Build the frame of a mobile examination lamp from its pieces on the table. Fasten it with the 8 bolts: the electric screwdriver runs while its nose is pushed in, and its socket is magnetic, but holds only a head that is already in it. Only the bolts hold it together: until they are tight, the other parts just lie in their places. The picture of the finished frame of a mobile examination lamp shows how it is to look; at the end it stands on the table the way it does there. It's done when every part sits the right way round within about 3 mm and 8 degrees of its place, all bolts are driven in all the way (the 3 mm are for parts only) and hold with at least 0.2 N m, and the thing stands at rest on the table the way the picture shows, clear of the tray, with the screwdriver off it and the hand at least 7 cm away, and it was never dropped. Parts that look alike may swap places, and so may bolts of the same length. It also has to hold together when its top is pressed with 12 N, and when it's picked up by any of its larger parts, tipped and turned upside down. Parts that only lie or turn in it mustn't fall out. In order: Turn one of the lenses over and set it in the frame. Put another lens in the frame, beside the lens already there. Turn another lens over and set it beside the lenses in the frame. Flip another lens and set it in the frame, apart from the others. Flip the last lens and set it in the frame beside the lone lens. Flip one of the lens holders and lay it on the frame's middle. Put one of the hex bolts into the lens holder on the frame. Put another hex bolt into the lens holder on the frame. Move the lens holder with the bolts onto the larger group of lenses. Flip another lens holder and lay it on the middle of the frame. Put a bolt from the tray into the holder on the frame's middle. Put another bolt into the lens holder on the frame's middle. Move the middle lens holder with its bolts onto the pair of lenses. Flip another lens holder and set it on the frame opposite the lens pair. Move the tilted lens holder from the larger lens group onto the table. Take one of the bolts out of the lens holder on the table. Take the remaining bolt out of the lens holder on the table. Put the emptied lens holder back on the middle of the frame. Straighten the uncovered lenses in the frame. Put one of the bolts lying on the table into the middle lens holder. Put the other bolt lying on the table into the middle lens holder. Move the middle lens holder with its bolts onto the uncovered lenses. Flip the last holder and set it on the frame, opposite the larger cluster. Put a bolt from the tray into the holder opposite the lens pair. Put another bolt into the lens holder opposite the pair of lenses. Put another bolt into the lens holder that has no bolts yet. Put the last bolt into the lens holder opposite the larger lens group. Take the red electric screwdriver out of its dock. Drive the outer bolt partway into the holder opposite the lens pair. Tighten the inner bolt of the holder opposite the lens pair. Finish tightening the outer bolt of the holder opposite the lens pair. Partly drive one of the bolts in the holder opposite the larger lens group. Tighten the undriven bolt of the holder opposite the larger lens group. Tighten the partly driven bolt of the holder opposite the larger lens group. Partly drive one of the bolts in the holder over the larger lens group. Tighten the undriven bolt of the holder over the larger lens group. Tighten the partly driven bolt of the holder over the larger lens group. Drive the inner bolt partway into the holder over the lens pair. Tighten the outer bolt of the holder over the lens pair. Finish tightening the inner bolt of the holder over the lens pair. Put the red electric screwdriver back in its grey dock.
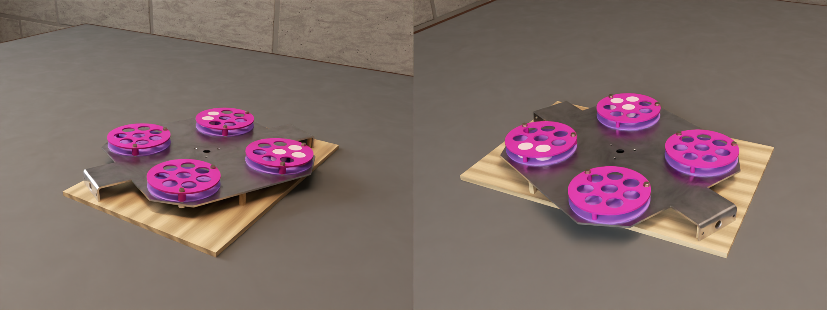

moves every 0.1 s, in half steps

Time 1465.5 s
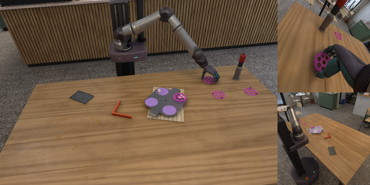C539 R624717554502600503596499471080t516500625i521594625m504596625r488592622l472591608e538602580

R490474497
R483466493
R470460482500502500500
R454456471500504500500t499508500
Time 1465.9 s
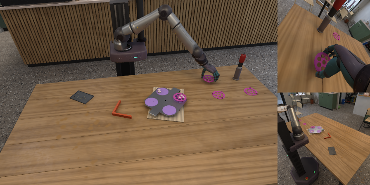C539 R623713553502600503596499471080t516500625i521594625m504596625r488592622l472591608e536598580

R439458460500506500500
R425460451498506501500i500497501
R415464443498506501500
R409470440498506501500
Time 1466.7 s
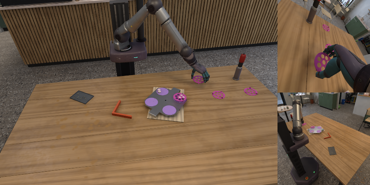C539 R597703535502600502593499464080t515500624i521594625m504596625r488592622l472591608e517582560

R404484436498508501500
R405486438
R405490438500506500500
R405492438500508500500
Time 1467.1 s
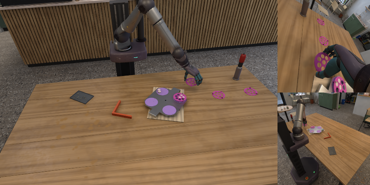C539 R582701525502600501592499460080t515500624i521594625m504596625r488592622l472591608e504579550

R405494438500508500500
R405496438500508500500
R405496438499508498500
R404498436497508500500
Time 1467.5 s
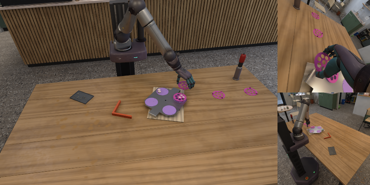C539 R568700515502600501590499456080t515500625i521594625m504596625r488592622l472591608e491578541

R404502436498508501500
R404506436498508501500
R404510436
R407514439500506500500
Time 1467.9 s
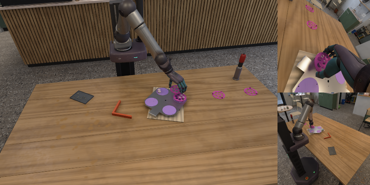C539 R553701505501600500588499453080t515501625i521594625m504596625r488592622l472591608e477579535

R412516443500506500500
R422516450500506500500
R436514460500506500500
R452510471
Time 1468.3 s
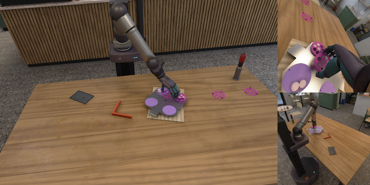C539 R541703498501600500587499450080t515500625i521594625m504596625r488592622l472591608e466582530

R466506480
hold
hold
hold
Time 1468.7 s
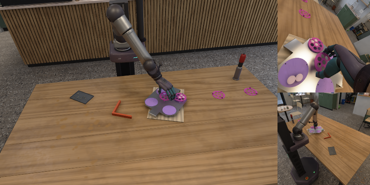C539 R536705494501600500586499449080t515501625i521594625m504596625r488592622l472591608e462583529

hold
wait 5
R498500501499500498500
hold
hold
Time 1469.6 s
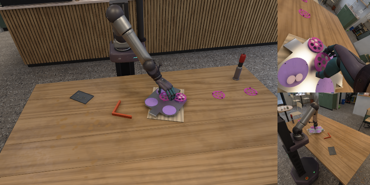C539 R536705494502600500586499449080t515501625i521594625m504596625r488592622l472591608e461583529

hold
hold
hold
hold
Rm499497500
hold
Rm500497500
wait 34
R497498502498500501500
R497502502
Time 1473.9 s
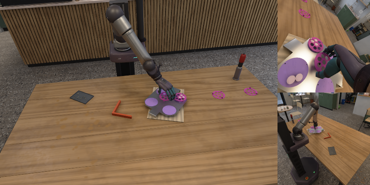C539 R536705494502600499586498449080t515501625i521594625m504596625r487592622l472591608e461583528

R498508504497500502500
R498518504495500504500i499497501e507512490
R498524504494500505500
R497526502
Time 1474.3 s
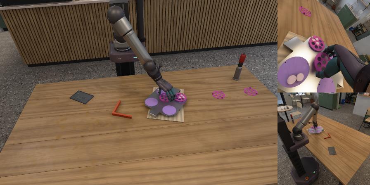C539 R536707495500600497586499449080t515501625i521594626m504596625r487592622l472591608e462584527

R498522501
R498518501i500496500
R498512501497500500500
R498508501
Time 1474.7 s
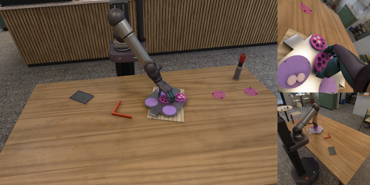C539 R536711494499600496586499449080t515501625i521594626m504596625r487592622l472591608e463587525

hold
hold
hold
hold
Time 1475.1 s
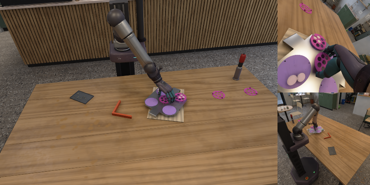C539 R536711494499600495586498449080t515501625i521594626m504596625r487592622l472591608e463588525

hold
hold
hold
hold
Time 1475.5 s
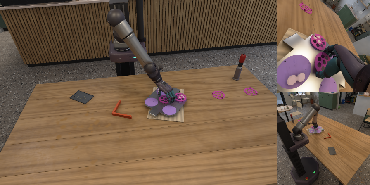C539 R536711494499600495586498449080t515501625i521594626m504596625r487592622l472591608e463588525

hold
hold
hold
Rm501497500l501498501
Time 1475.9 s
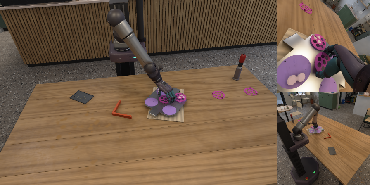C539 R536711494499600495586498449080t515501625i521594626m504596625r487592622l472591608e463588525

Rt500503500i500499500m500498500l500500501
Rt500499500i500501500m500501500r500501500
Rt500498500i500502500m500503500r500503500l500503499
Rt500496500i500504500m500505500r500505500l500506498
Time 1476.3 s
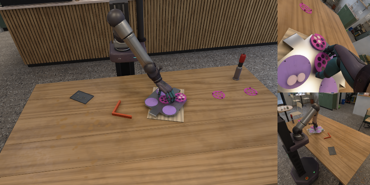C539 R536711494499600495586498449084t515499624i521596625m504598625r487594622l473591608e463588525

Rt500492500i500506500m500507500r500510500l500510496
Rt500492499i500505500m500504500r500508500l500508496
Rt500496499i500503499r500505500l499508496
Ri500501500
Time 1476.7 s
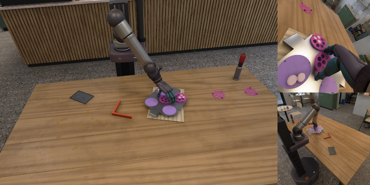C539 R536711494499600495586498449096t515491624i521602625m504603625r487603622l472600604e463588525

Rl499504498
hold
hold
hold
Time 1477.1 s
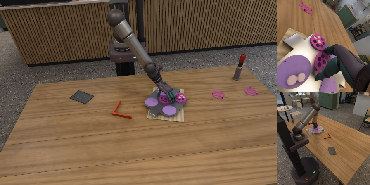C539 R536711494499600495586498449096t515491624i521603625m504603625r487604622l472603603e462588525

hold
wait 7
R498496501
R498490501
R498478501
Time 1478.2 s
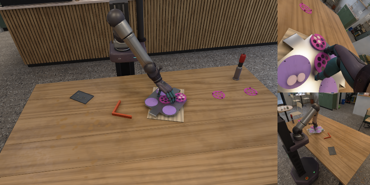C539 R536711494499600495586498449096t515491624i521603625m504603625r487604622l472603603e463587525

R498468501
R497458502
R497454502
R497458502
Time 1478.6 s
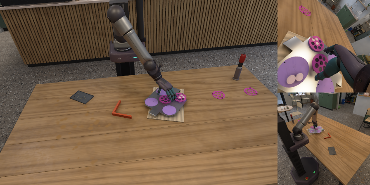C539 R536706494499600495586498449096t515491624i521603625m504603625r487604622l472603603e463583529

R498466501
R498478501
hold
hold
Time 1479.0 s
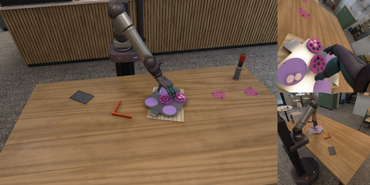C539 R536701494499600495586498449096t515491624i521603625m504603625r487604622l472603603e464579532

hold
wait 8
Rt500499500i499501499m500489500r500495500l500499501
Rt500498500i497502499m500463490r500473498l502485506
Rt500498500i495503499m501446467r502443475l505454501
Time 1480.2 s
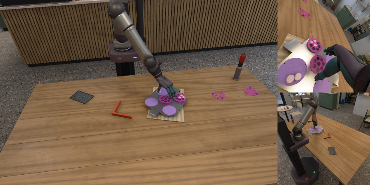C539 R536701494499600495586498449090t515489623i520601626m504586623r487593622l472598606e464579532

Ri496504498m502457453r502447454l507440476
Rt500499500m502481464r506471454l506458453
Rm501496483r502494472l504487461
Rr500499492l500500481
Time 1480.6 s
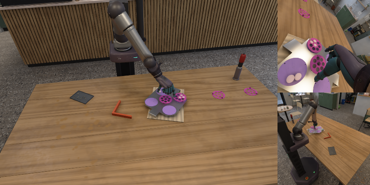C539 R536701494499600495586498449072t515488623i516605624m506544576r490540571l478538566e464579532

Rm500500498r500500495l501500495
Rl501500497
hold
hold
hold
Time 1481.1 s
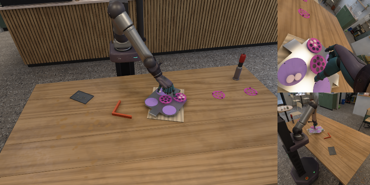C539 R536701494499600495586498449072t515488623i516605624m506544574r490540566l479539560e464579532

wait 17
R497498502
R488498504501500502500
R475500503502500503500t500511501i499488502
R452502502505498506500t500516501i499482497
R429504504509494509500t500514499i500484495
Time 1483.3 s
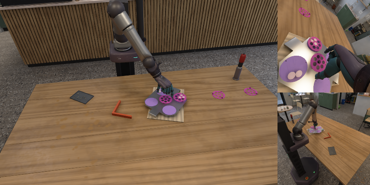C539 R533702495498600496586500449055t515498624i515593625m506544574r490540566l479539560e463578533

R403504506511492512500t500510493i501486483
R381506507512490513500t501511486i501489486
R367506510513490515500t501510485i501490491
R359506510515490514500t501511489i501491498e439486522
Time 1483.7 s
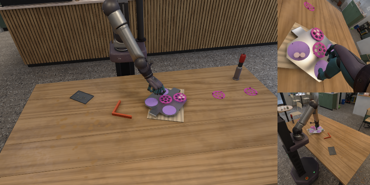C539 R516703496491600502588509454031t516514611i516576608m506544574r490540566l479539560e455576535

R357506510515488511500t501511495i501495500
R354506510514488509500t500505500i500499500
R354508510516486508500t500502499i501494498m500500499r500501499l500501499e434500518
R355508508515486507500t500506497i502488495m500500497r500500497l500500497
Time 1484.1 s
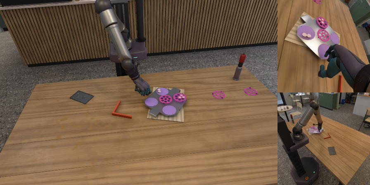C539 R494704498485598509590517460019t517522607i517569607m506544574r490540566l479539560e444575539

R355508508516484505500t501513495i503483493m500500497l501500497
R355508508515484504500i502488496m500500497r500500497l501500497
R353508508516484501500t501510497i501492498m500500497r500500497l501501497
R353508508514484499500t501509498i501493500m500500497r500500497
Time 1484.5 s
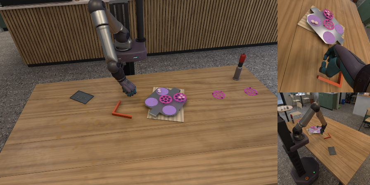C539 R474705499482597515592522469000t518535603i520553602m506544570r490540562l479539556e433576541

R354508510513484498500t501508498m500500497r500500497l500500498e438522510
R353508512513484498500t500495504i498509506m500500506r499501504l500499504
R353508512514482495500r500500505
R355508511513482493500m500500502
